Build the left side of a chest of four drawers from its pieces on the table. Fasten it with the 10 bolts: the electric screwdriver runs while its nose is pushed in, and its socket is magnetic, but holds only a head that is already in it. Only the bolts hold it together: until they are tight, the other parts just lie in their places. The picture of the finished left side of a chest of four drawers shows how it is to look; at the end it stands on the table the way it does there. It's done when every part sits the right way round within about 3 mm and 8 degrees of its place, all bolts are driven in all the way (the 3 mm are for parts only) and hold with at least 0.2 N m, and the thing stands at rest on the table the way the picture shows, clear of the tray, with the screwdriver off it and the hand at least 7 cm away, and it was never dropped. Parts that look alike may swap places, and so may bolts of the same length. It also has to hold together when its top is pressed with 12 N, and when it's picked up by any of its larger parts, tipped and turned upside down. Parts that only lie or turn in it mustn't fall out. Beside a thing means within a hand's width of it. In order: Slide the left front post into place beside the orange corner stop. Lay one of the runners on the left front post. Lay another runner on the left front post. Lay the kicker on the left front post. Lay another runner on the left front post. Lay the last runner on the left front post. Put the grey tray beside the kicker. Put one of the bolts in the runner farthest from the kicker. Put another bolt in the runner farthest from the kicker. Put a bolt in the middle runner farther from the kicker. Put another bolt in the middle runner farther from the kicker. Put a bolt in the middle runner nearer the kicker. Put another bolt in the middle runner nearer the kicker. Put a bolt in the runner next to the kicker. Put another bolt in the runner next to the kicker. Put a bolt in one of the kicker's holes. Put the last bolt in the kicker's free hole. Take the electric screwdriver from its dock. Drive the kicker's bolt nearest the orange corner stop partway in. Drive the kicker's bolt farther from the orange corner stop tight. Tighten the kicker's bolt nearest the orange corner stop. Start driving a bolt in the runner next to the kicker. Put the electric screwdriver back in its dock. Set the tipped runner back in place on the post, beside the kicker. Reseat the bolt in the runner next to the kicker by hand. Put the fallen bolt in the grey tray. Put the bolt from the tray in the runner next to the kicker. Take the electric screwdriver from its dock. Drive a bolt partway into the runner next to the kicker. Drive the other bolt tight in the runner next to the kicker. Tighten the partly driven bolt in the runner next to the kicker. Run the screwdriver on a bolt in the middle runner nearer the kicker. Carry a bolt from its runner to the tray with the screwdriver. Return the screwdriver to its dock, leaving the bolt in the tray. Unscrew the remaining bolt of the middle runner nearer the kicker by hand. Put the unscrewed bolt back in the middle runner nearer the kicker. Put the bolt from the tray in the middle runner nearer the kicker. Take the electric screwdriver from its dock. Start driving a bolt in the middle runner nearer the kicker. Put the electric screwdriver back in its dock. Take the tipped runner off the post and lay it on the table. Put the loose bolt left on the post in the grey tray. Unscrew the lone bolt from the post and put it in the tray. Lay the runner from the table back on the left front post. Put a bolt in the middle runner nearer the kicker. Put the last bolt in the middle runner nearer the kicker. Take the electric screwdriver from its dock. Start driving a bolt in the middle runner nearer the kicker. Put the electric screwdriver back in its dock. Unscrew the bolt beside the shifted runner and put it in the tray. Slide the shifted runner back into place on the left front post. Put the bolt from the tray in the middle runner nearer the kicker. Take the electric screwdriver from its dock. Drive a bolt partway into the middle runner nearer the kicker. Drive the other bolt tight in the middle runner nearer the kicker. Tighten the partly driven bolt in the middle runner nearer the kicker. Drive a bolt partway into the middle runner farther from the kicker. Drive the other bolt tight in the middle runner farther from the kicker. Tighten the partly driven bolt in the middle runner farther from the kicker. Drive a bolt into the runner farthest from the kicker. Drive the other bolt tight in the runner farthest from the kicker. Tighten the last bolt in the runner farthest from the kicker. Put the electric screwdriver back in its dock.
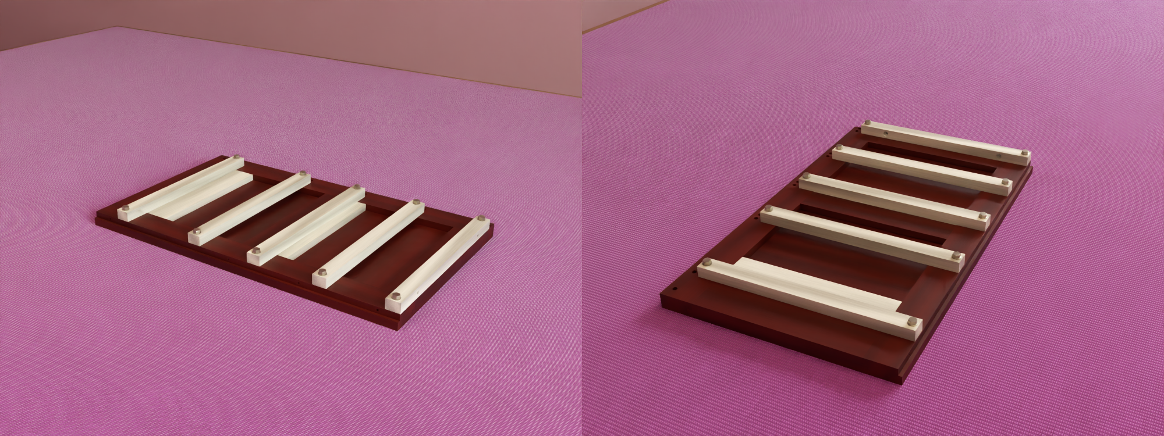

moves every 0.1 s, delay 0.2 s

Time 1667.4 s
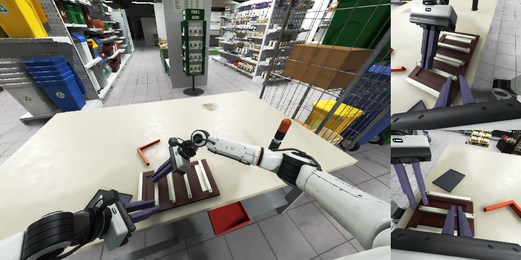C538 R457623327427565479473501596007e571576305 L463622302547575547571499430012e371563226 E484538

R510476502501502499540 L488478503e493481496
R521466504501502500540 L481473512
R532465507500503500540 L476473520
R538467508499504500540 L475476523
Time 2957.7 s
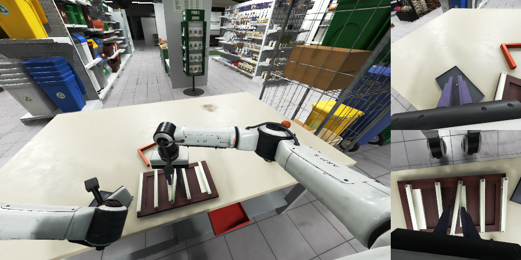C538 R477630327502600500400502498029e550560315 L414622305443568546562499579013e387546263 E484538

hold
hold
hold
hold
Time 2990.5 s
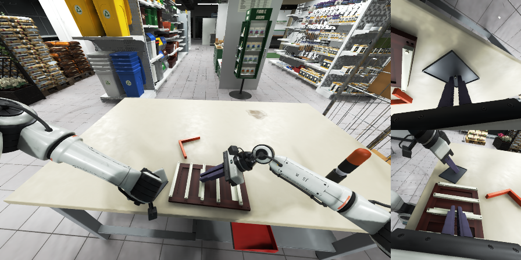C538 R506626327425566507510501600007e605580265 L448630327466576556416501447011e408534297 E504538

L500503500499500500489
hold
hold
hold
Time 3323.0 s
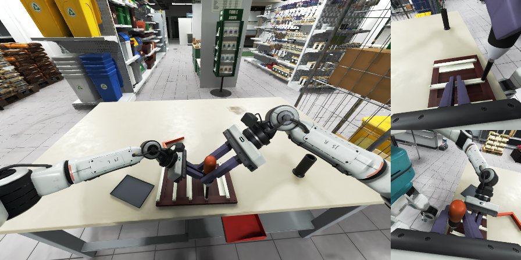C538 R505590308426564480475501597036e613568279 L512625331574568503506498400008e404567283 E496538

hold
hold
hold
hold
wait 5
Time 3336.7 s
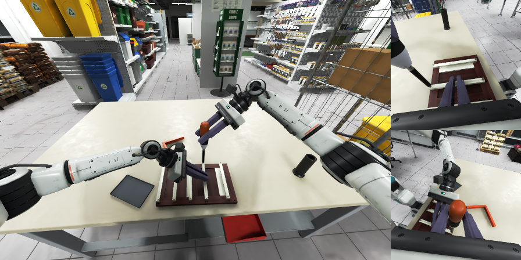C538 R504587348426564480475501597036e589562298 L512625331574568503505498400008e404567282 E496538

hold
hold
hold
hold
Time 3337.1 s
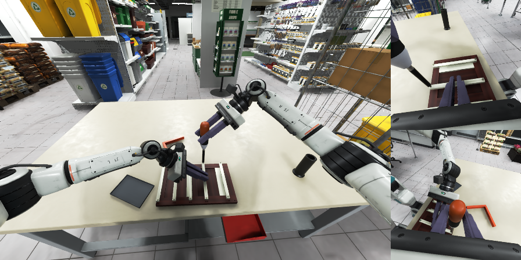C538 R504587348426564480475501597036e589562298 L512625331574568503506498400008e404567282 E496538

hold
hold
hold
hold
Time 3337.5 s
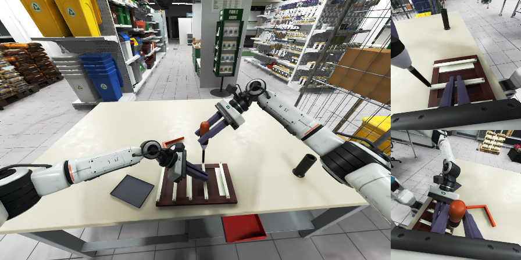C538 R504587348426564480475501597036e589562298 L512625331574568503506498400008e404567282 E496538

hold
hold
hold
hold
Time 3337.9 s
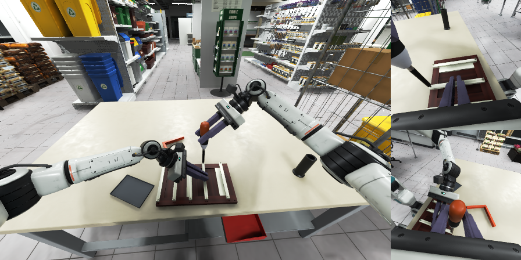C538 R504587348426564480475501597036e589562298 L512625331574568503505498400008e404567282 E496538

hold
hold
hold
hold
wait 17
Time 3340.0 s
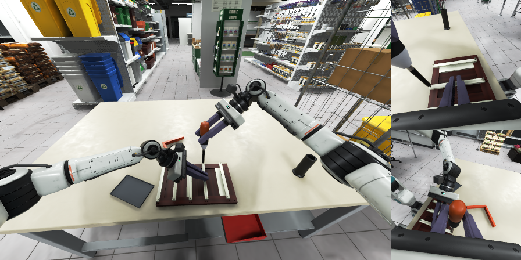C538 R504587348426564480475501597036e589562298 L512625331574568503505498400008e404567282 E496538

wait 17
R500500499
R500501499
hold
R500500500
R500500499
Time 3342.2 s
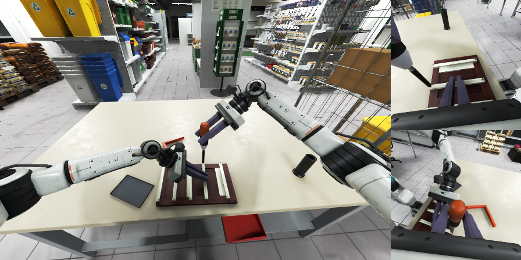C538 R504588347426564480475501597036e590562297 L512625331574568503505498400008e404567282 E496538

hold
R501499500
R502499501
hold
R500499501
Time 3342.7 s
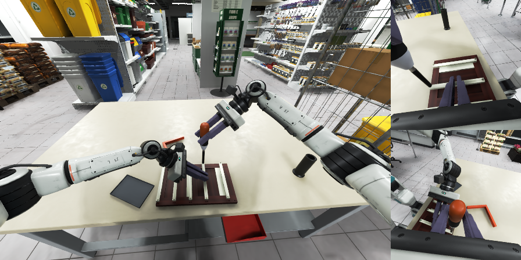C538 R504588347426564480475501597036e590562297 L512625331574568503505498400008e404567282 E496538

R499500502
hold
R499499500
hold
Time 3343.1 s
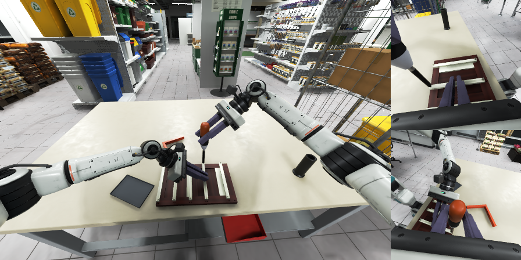C538 R504588348426564480475501597036e589562298 L512625331574568503505498400008e404567282 E496538

R500500499
R500500498
hold
R501499499
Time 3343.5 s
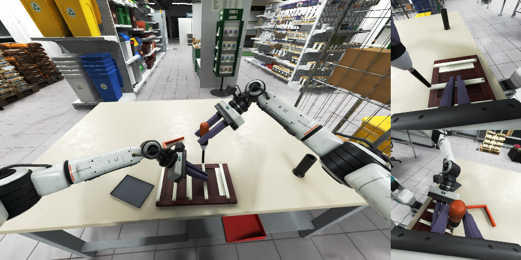C538 R503588348426564480475501597036e589562298 L512625331574568503505498400008e404567282 E496538

R502499500
hold
R502500501
R501500502
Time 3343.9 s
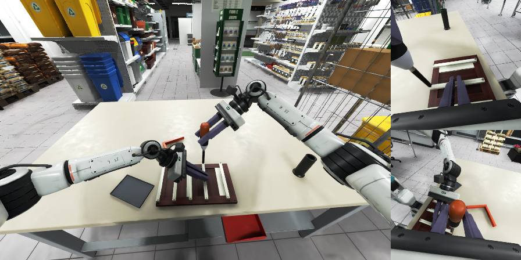C538 R504588347426564480475501597036e590562297 L512625331574568503505498400008e404567282 E496538

R500500502
R499500501
R499499500
R499498500
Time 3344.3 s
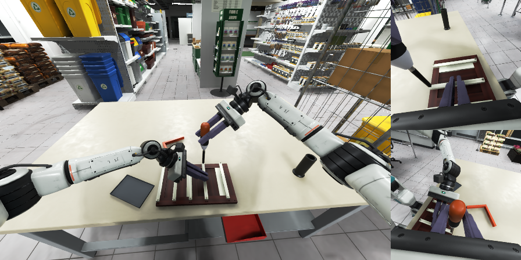C538 R504588348426564480475501597036e589562297 L512625331574568503506498400008e404567282 E496538

R499498499
R500498499
R501498499
hold
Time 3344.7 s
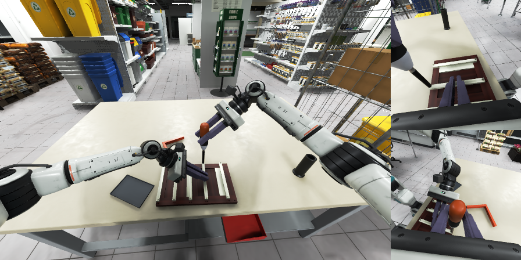C538 R503589348426564480475501597036e589562297 L512625331574568503506498400008e404567282 E496538

R501499500
hold
hold
hold
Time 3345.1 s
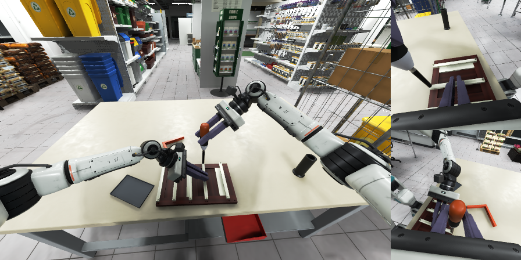C538 R504589347426564480475501597036e590562297 L512625331574568503505498400008e404567282 E496538

hold
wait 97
R500500500
R500501500
R500502500
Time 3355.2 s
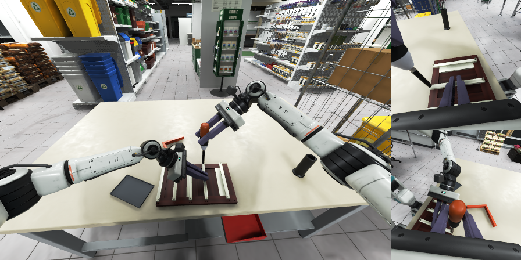C538 R504589347426564480475501597036e590562297 L512625331574568503505498400008e404567282 E496538

hold
R501503500
R501504500
hold
R501504500
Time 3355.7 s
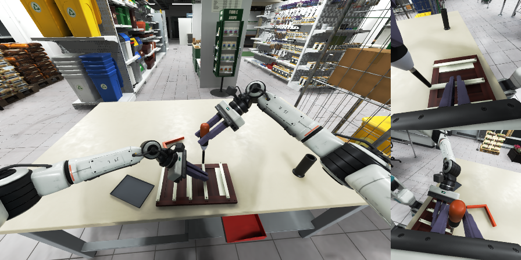C538 R504589348426564480475501597036e590562297 L512625331574568503506498400008e404567283 E496538

R501505500
hold
hold
hold
